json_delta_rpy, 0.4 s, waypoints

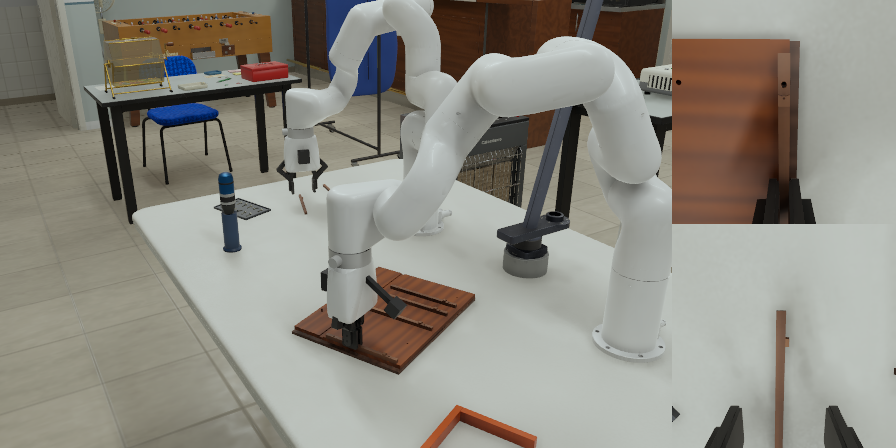R 249 -656 61, 0 0 -100, -95 31 0, 56. L 516 91 43, 0 2 -100, 90 43 1, 6. Camera 1018 978 688, -44 -81 -39, -88 48 -3

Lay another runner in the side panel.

{"right": {"position": {"x": -0.2, "y": -0.2, "z": 0.0}}, "left": {"position": {"x": -0.3, "y": 0.1, "z": 0.0}, "rotation": {"roll": -0.3, "pitch": -0.1, "yaw": 0.5}, "grip": 0.22}}
